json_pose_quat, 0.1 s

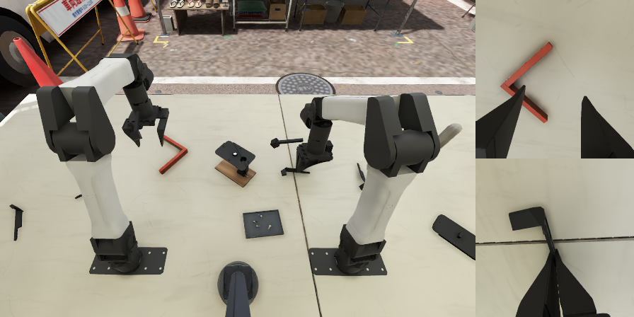R 354 -210 22, -16 -5 -99, 98 7 -16, 3. L 398 296 109, -4 0 -100, -4 100 0, 75. Camera -85 0 639, 62 0 -78, 0 -100 0
{"right": {"position": [0.354, -0.210, 0.022], "rotation": [0.042, -0.680, -0.729, 0.072], "gripper": 0.003}, "left": {"position": [0.398, 0.296, 0.109], "rotation": [0.022, 0.019, -1.000, -0.001], "gripper": 0.075}}

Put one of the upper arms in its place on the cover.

{"right": {"position": [0.353, -0.210, 0.023], "rotation": [0.044, -0.679, -0.729, 0.073], "gripper": 0.000}}
